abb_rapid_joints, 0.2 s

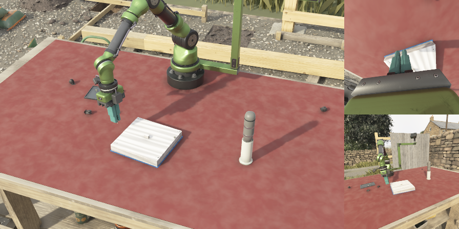R joints 25 35 10 91 -15 62 -106, 459 -114 80, 6 12 -99, -95 32 -2, 6. Camera 1655 613 1116, -74 -31 -60, -37 93 -2
MoveAbsJ [24.9,35.3,10.4,90.8,-14.7,62.2,-105.7], vmax, fine, tool0;
g_MoveTo 6.0;

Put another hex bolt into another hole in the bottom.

MoveAbsJ [30.2,41.5,15.9,85.6,-6.0,62.3,-111.1], vmax, fine, tool0;
g_MoveTo 0.0;
